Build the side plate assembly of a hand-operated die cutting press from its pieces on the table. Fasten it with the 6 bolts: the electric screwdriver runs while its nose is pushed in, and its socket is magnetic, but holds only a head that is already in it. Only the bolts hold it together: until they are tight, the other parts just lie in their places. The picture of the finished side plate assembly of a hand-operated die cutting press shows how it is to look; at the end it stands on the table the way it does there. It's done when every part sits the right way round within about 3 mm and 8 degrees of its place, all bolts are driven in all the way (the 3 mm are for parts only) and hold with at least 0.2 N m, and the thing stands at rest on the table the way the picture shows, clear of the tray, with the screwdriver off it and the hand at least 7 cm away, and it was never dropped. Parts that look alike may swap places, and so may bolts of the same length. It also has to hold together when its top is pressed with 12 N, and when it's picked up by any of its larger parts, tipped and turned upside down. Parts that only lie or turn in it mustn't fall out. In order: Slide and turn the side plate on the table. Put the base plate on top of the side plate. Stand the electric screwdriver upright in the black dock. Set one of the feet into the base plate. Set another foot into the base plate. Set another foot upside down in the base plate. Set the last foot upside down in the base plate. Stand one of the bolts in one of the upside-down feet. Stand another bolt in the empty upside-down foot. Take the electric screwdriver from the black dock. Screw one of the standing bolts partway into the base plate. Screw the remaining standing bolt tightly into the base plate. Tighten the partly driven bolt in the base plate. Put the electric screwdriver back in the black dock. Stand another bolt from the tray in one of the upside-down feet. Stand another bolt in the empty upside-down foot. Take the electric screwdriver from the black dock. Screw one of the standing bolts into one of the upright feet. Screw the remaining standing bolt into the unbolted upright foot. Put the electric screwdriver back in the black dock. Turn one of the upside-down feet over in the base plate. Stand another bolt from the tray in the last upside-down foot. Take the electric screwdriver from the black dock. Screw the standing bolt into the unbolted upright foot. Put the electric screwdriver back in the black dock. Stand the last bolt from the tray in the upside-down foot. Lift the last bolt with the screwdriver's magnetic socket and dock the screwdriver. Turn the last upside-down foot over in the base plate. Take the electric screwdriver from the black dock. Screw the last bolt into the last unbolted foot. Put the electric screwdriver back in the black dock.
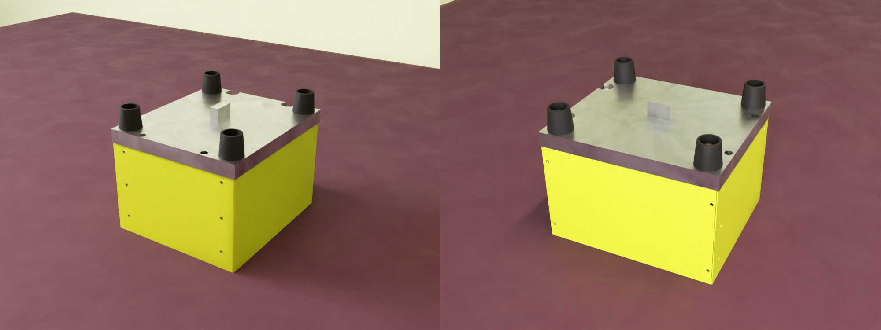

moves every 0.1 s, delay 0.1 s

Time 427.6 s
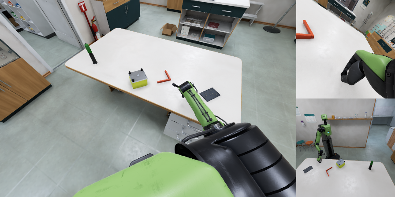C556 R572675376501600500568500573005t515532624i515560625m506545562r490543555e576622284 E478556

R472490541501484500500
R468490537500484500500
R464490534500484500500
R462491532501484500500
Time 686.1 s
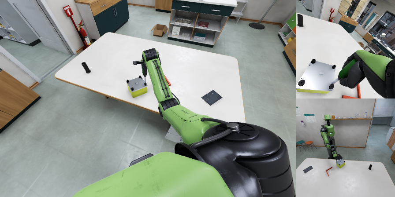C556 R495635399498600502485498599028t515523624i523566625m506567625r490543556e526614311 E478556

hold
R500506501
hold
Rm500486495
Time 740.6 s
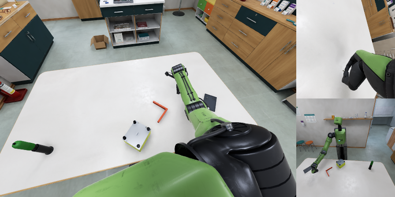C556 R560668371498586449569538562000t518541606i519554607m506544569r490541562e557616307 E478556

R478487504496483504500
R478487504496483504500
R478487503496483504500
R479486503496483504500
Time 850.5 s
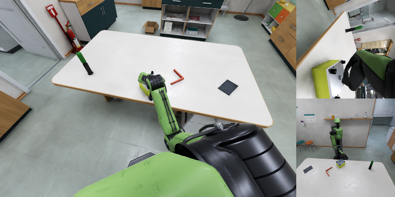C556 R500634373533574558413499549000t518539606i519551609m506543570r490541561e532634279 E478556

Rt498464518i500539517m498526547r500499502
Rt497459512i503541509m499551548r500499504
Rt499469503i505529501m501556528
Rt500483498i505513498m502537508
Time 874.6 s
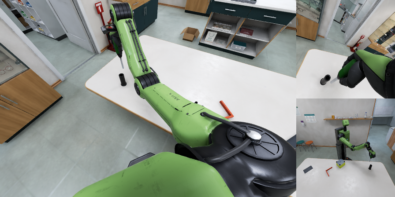C557 R460592394501600501447499585028t516524624i524567626m506567625r490543556e501586321 E478556

R515498501t503531489 B444502464
R513498501500502499500 B439502461
R510497500500502499500 B435503459
R509497501501502500500 B432503455
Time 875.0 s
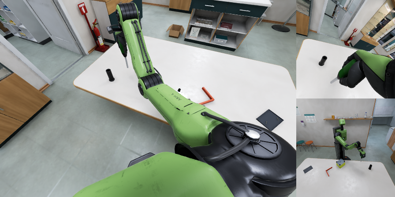C556 R466592395503600502451500587028t516524624i524567626m506567625r490543556e504587323 E478556

R508498500501502500500 B430503456
B431503457
B433503458
R497498500 B437503460
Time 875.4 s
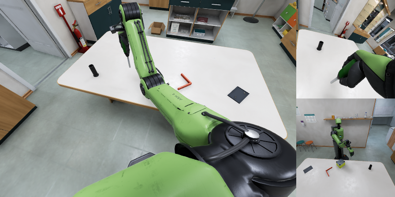C556 R469592396503600502453499588028t516524624i524567626m506567625r490543556e505588323 E478556

R494499500500499500500 B441502463
R492499499500498500500 B448502468
R489499498500498500500 B455501472
R488499498499498500500 B464501477
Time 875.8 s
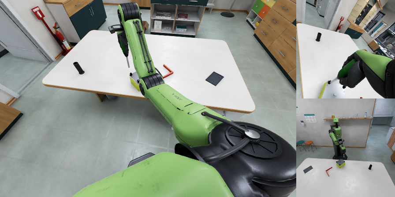C556 R467591396502600503452499588028t516524624i524567626m506567625r490543556e504588323 E478556

R485500498499497500500 B473501483
R484500498500497500500 B483501490
R482500498500497501500 B493500497
R482500498500497501500
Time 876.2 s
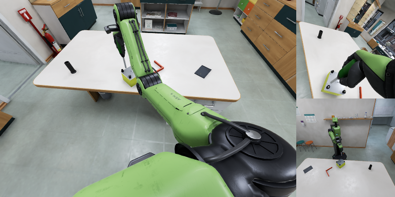C556 R462591395502600502448499585028t516524624i524567626m506567625r490543556e501586323 E478556

R486500498499497500500
R493499498
hold
R500498498
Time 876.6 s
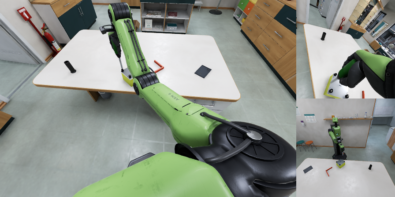C557 R457591393501600501445500584028t516524624i524567626m506567625r490543556e499585321 E478556

hold
hold
R499499499
hold
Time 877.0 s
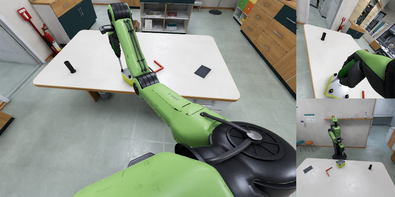C556 R457591393501600501445500584028t516524624i524567626m506567625r490543556e499585321 E478556

R500498499
R504502502500501500500
R509508506500503500500
R516516508500505500500
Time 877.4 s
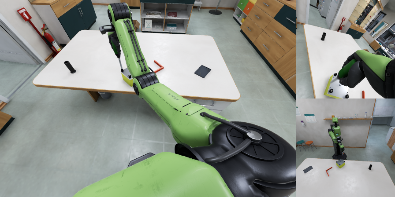C556 R457592394501600501445500584028t516524624i524567626m506567625r490543556e499585322 E478556

R522522509500506500500
R522522509500506500500
R516516508500505500500
R509508505500503500500
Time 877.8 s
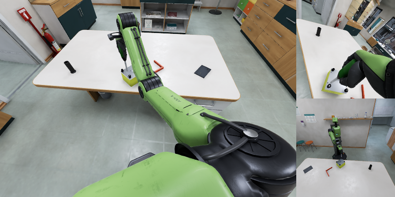C556 R465601397501600501452500588028t516524624i524567626m506567625r490543556e504591321 E478556

R503503501
R501499500
hold
hold
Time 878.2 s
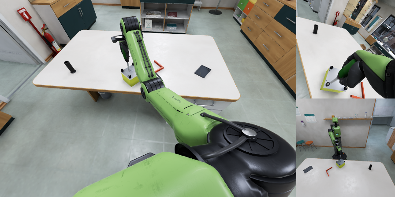C556 R467603399501600501455500589028t516524624i524567626m506567625r490543556e506592321 E478556

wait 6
Rt502531489
hold
hold
hold
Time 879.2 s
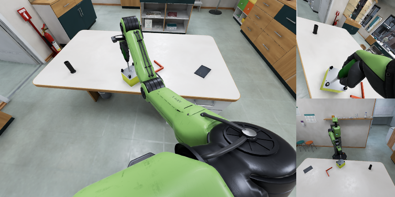C556 R467603399501600501455500589028t515524624i524567625m506567625r490543556e506592321 E478556

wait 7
Rt503531489
R500500499
R499504498
R498509497501499500500
R497512496501498500500
R497512496
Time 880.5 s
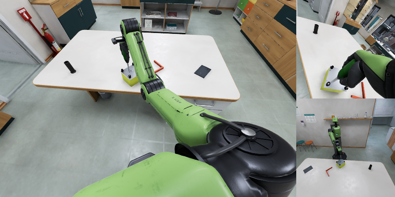C556 R467605398501600501454499589028t515524624i524567625m506567625r490543556e506594320 E478556

R499507497
R500502499
hold
hold
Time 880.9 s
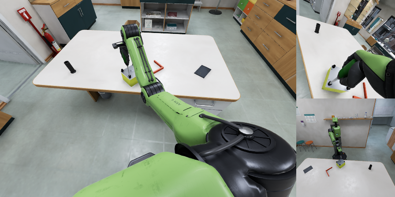C556 R466609397501600502453499588028t515524624i524567625m506567625r490543556e506596319 E478556

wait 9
Rt504532489
hold
hold
hold
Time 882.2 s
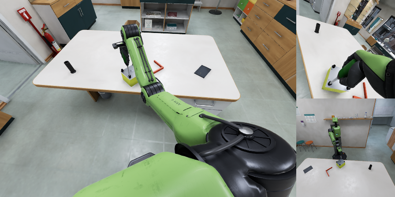C556 R466609397501600502453499588028t516524624i524567625m506567625r490543556e506596319 E478556

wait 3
Rt503532489
R500499499
R500500499
R500501499
R500501499
hold
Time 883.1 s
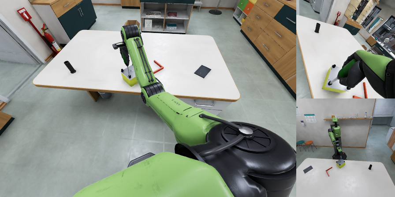C556 R466610397501600502453499588028t516524624i524567625m506567625r490543556e506597319 E478556

R500500500
R500501500
R500502500
R500503500
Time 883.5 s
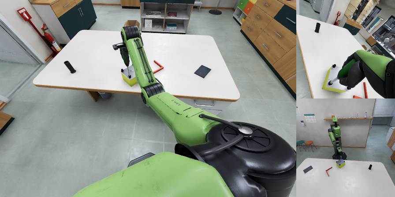C556 R466611397501600502453499588028t516524624i524567625m506567625r490543556e506597318 E478556

R500505500t502532489
R500507500m499485494
R500507500
R500505500
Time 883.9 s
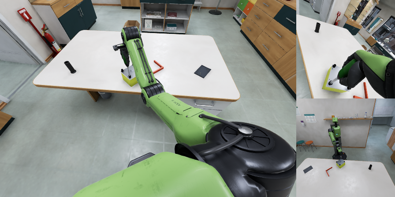C556 R466612398501600502453499588028t516524624i524567625m506567625r490543556e506597319 E478556

R500502500
R500499500
Rt504532489
hold
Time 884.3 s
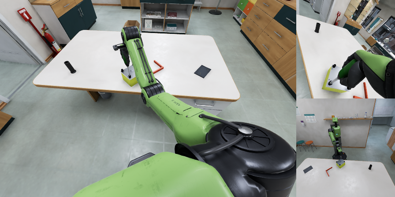C556 R466611398501600502453499588028t514524624i524567625m506567625r490543556e506597319 E478556

hold
hold
hold
R500501500t505532489
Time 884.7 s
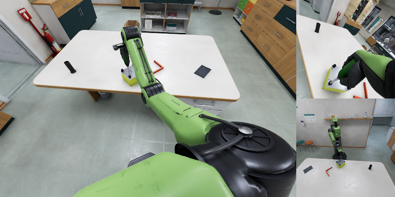C556 R466611398501600502453499588028t514524624i524567625m506567625r490543556e506597319 E478556

hold
hold
hold
hold
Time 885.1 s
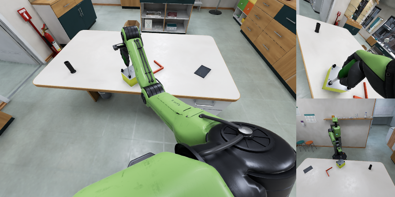C556 R466611397501600502453499588028t515524624i524567625m506567625r490543556e506597318 E478556

hold
hold
hold
hold
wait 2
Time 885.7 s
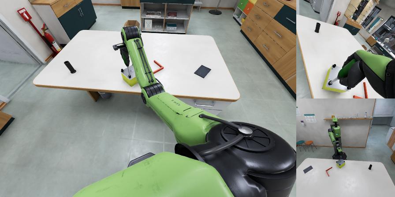C556 R466611397501600502453499588028t516524624i524567625m506567625r490543556e506597319 E478556

hold
hold
hold
hold
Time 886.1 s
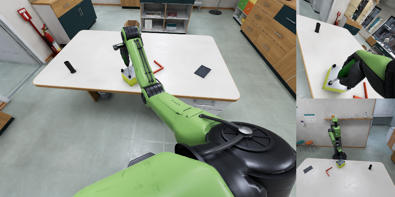C556 R466611397501600502453499588028t516524624i524567625m506567625r490543556e506597319 E478556

R500499500t503532489
R499496500
R499495500
Rt503532488
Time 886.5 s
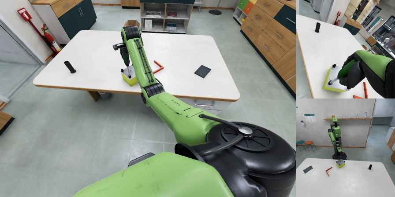C556 R466611397501600501453499588028t516524624i524567625m506567625r490543556e506597318 E478556

R500497499
R500499499
R500501499
R500502499
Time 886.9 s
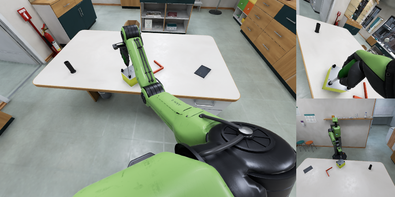C556 R466610397501600502453499588028t516524624i524567625m506567625r490543556e506597318 E478556

R500502499
R500503499
R500505500
R500507500
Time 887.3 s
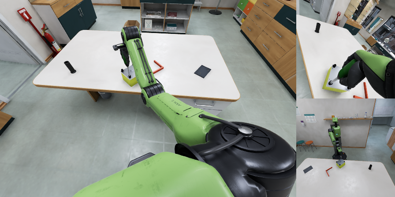C556 R466611397501600502453499588028t516524624i524567625m506567625r490543556e506598318 E478556

R500507500
hold
R500503500
R500501501
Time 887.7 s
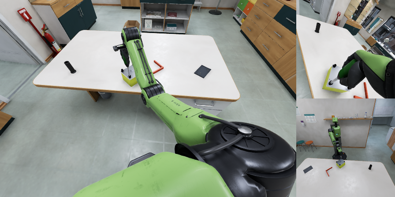C556 R466612397501600502453498588028t515524624i524567625m506567625r490543556e506598318 E478556

R500499501
hold
hold
hold
hold
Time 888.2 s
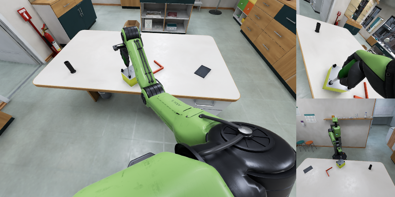C556 R466611397501600502453499588028t515524624i524567625m506567625r490543556e506597318 E478556

hold
R500498500
R500497500
R500494499
R500491499500500500500
R499488499
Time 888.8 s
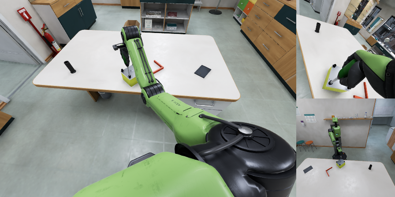C556 R466610397501600501453499588028t515524624i524567625m506567625r490543556e506597318 E478556

R499488500
R499487501
R500487502500501500500
R501487503
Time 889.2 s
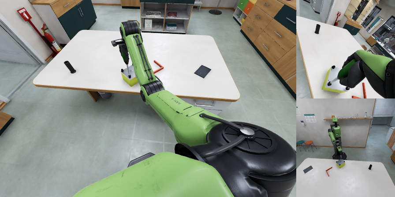C556 R466606397501600501453499588028t515524624i524567625m506567625r490543556e505595319 E478556

R502491503500501500500
R501494503500501500500
R501497502
Rt503532489
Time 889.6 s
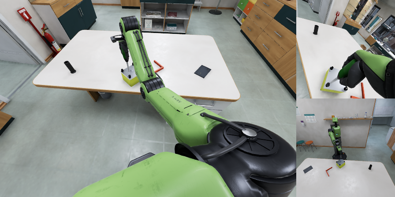C556 R466603399501600501454500589028t515524624i524567625m506567625r490543556e505592321 E478556

hold
R500498500
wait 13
Rt502532488
hold
hold
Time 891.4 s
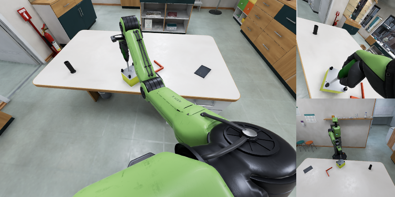C556 R466603399501600501454500589028t515524624i524567625m506567625r490543556e505591321 E478556

hold
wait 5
Rt504532489
hold
hold
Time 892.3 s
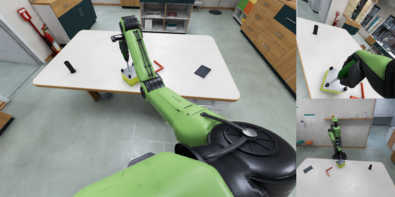C556 R466603399501600501454499589028t515524624i524567625m506567625r490543556e505591321 E478556

Rt503532488
Ri497483494
hold
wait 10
R497497499
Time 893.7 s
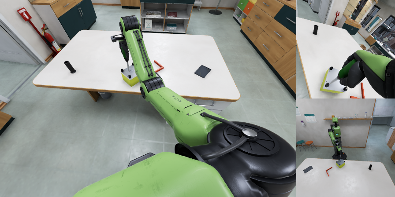C556 R466603399501600501454499589028t515524624i524567625m505567625r490543556e505591321 E478556

R491493499500498500500
R482488499500496500500
R472483498500493500500
R468482496500493500500
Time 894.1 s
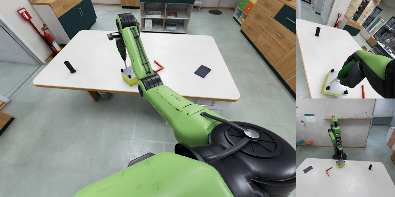C556 R461600399501600501451500587028t515524624i524567625m505567625r490543556e503589322 E478556

R474483495501494500500
R483488495501496500500
R492494496
R498498498
